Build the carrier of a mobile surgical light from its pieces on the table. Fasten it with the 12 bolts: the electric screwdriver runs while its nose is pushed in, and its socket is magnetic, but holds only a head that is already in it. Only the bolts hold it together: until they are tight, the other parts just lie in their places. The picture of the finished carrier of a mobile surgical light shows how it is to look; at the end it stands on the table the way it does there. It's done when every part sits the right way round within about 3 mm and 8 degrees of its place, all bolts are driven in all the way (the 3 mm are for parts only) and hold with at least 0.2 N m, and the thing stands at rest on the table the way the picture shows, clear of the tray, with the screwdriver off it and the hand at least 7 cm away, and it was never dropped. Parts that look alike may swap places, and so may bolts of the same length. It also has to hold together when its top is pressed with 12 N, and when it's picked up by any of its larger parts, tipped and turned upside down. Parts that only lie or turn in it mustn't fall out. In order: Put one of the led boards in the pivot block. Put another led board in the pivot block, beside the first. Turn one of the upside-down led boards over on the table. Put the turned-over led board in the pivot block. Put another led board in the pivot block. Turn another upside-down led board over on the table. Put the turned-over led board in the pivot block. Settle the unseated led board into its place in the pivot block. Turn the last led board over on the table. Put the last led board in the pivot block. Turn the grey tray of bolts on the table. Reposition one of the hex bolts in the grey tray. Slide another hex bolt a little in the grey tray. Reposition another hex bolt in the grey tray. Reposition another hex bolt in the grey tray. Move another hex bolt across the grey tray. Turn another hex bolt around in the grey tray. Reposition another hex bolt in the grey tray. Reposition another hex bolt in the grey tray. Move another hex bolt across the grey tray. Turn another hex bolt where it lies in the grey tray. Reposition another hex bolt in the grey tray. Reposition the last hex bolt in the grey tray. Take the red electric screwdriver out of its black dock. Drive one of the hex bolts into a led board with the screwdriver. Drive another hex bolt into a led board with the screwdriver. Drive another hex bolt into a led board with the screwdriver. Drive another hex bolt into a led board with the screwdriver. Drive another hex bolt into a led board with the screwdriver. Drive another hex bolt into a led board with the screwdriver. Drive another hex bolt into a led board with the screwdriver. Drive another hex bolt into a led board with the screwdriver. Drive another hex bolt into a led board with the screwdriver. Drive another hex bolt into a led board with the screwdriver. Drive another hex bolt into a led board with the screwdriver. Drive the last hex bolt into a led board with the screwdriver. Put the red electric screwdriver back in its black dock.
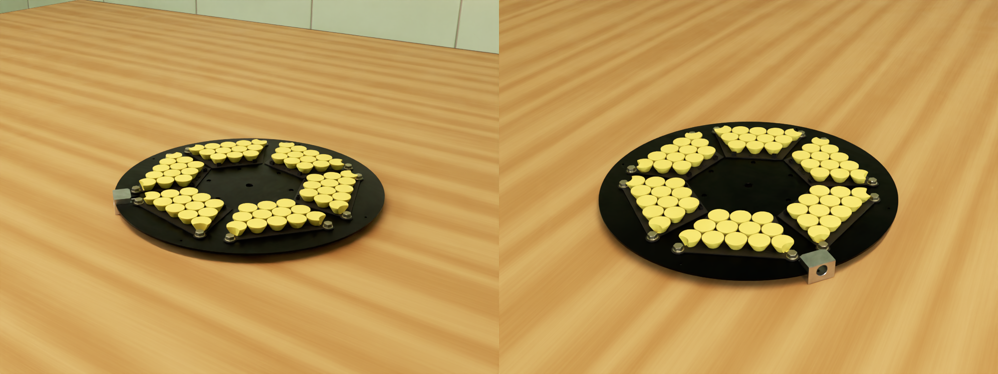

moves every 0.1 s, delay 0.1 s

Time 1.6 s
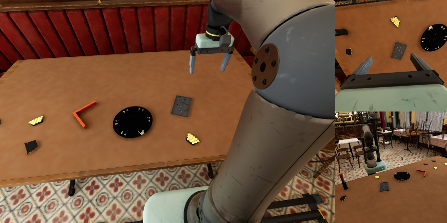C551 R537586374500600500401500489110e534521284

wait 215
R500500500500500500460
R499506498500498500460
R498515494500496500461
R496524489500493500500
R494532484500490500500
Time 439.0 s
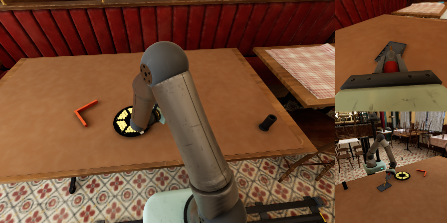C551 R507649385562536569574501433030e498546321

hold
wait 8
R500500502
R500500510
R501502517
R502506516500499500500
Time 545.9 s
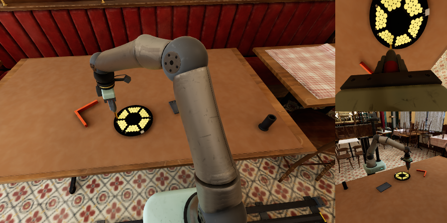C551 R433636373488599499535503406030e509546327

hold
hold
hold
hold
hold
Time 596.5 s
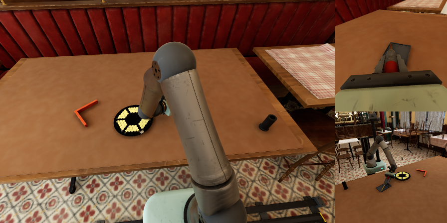C551 R514653398567541561567501426030e502552329

R499501502
R502500502
R506500502
R506502503
R505503503
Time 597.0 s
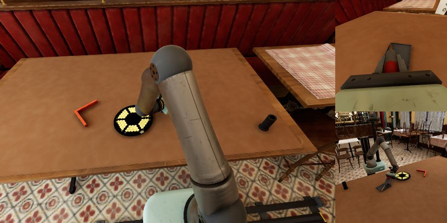C551 R514654400570541559564501423030e502552330

R505503504
R506504505
hold
R504503503
hold
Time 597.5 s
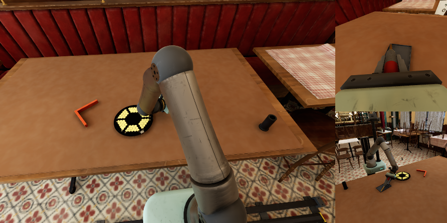C551 R516654401571540559564501423030e502553331

hold
hold
hold
R501501501
R498498498
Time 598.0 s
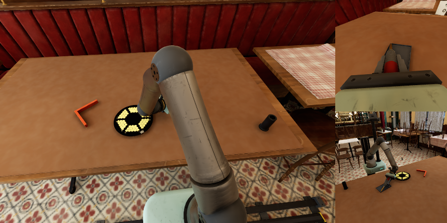C551 R516654401571540559564501423030e502553331

R496497496
R494495494
R491491490
R489489485
R488491483
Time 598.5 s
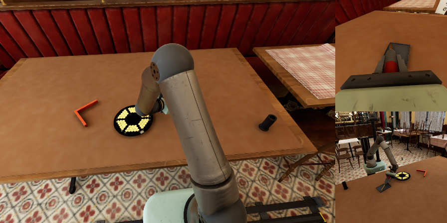C551 R512651397569542559564501423030e502549327

R488494484
R492497490
R497499496
hold
hold
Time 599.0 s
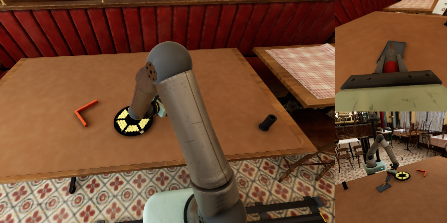C551 R508649391570542559564501423030e501548324

hold
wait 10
R500493499
R499484499
R492478495497502503500
R482476489493504509500
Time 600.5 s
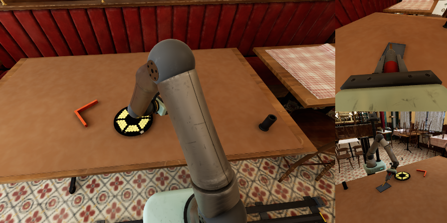C551 R507644390569544557563501422030e503544321

R475476484491504512500
R473480482490504514500
R472484482490505514500
R472486481490505514500
R473489480490505515500
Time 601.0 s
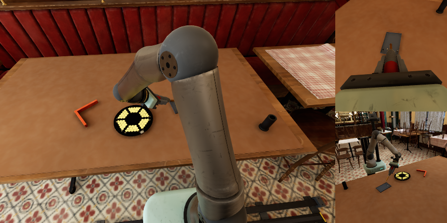C551 R492633380559570540556501417030e510535311

R475489481490505516500
R476489482490505516500
R478490482491505515500
R479491482491505515500
R478492482491505516500
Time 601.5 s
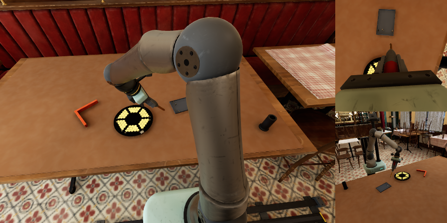C551 R479627370538590521548501412030e516530306

R479493482492505517500
R480494481492505516500
R481495481492505516500
R481496481492505517500
R483499480493505517500
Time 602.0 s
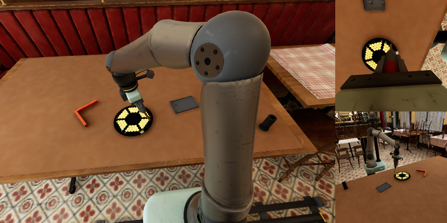C551 R468624359508600504539500408030e522527301

R484505481494505515500
R489511486495504511500
R495516494
R499514499
hold
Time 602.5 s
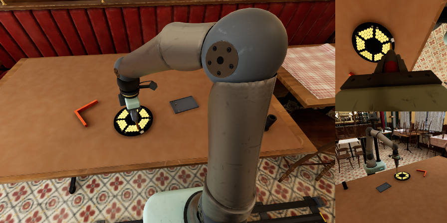C551 R463630353492600497534500406030e524527301

R501500500
R501499500500500501500
hold
hold
hold
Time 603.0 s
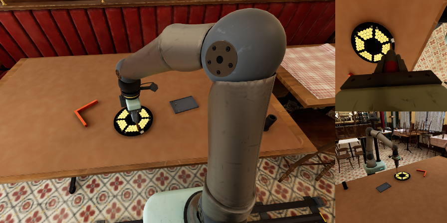C551 R463630353491600497534500406030e524527301

R500501499
R500505499
R500506500
R500505500
R500504499
R500503500
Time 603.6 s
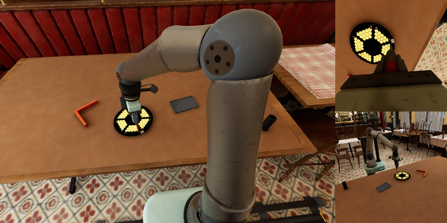C551 R463633353491600497534500406030e524527302

R499502500
hold
hold
R500501500
hold
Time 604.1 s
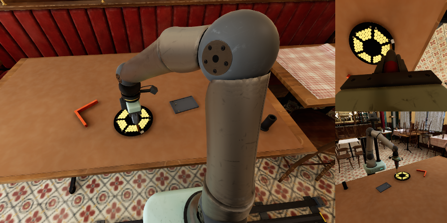C551 R463634353492600497534500406030e523528303

hold
R500503500
R500507500
R500507500
hold
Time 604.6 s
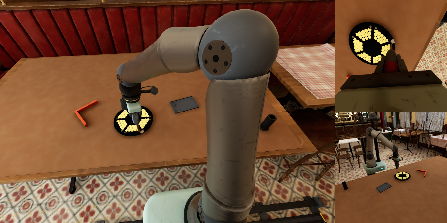C551 R463635353492600497534500406030e523528304

hold
hold
hold
hold
hold
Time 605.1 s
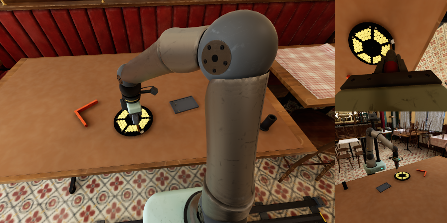C551 R463635353492600497534500406030e523528304

hold
hold
hold
R500501500
R499498500
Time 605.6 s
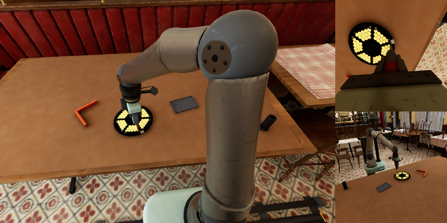C551 R463635353492600497534500406030e523528303

hold
hold
R500500500
hold
hold
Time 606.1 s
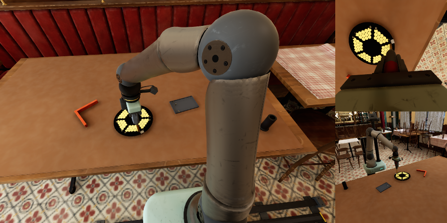C551 R463634353492600497534500406030e523528303

hold
R499504501
R499508501499500499500
R499511502498500499500
R499513503497500499500
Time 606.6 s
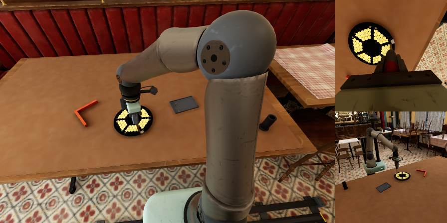C551 R463635353493600496534499406030e522529305

R499516503
R500517502498500500500
R500518501
R500518501
hold
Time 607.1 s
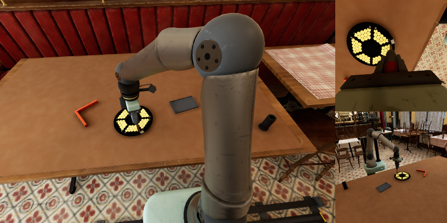C551 R462635355494600492534495406030e522530308

hold
hold
hold
hold
hold
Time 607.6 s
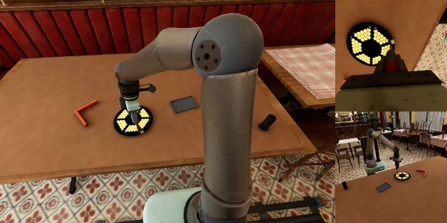C551 R462635355494600492534494406030e522530309

hold
hold
hold
hold
hold
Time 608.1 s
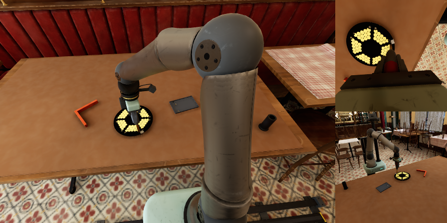C551 R462636355494600492534494406030e522530309

hold
hold
hold
hold
hold
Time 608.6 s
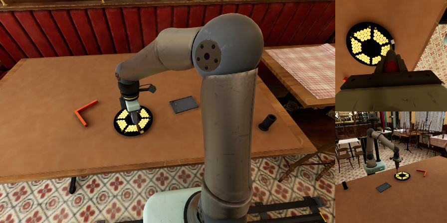C551 R462636355494600492535494407030e522530309

hold
R500513501
R500508501
R501503500
R500499500
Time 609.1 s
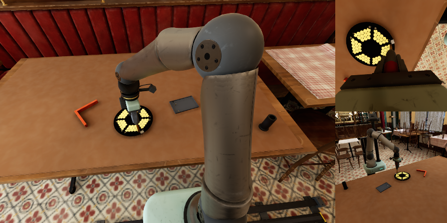C551 R463635354494599492534494406030e522530308

R500498500
R500499500
R501500501499500501500
R503499503498501504500
R507499504496501507500e514501506
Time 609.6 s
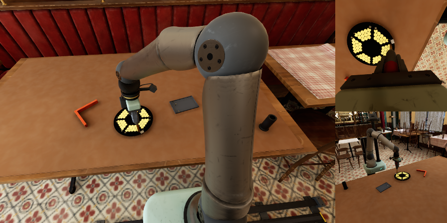C551 R463634355492599491534494406030e524530307

R510499506494500510500
R512501507492500512500
R512502508492500513500
R512502507493501512500
R511503506494501511500
